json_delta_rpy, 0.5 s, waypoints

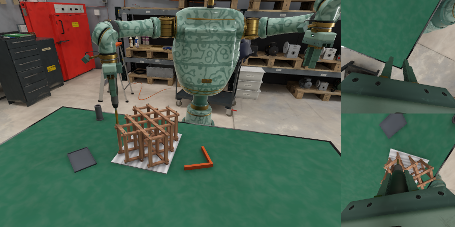R 488 -447 329, 0 3 -100, -97 -23 0, 34. L 465 335 446, 0 0 -100, -100 5 0, 26. Base. Camera 1241 -232 628, -88 2 -47, 2 100 2

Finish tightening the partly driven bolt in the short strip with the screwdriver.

{"right": {"position": {"x": -0.4, "y": 0.5, "z": -7.6}, "grip": 0.22}, "left": {"position": {"x": -0.4, "y": 0.2, "z": 0.1}}, "base": {"forward": 0.1, "left": 0.1, "turn_left": 0.0}}
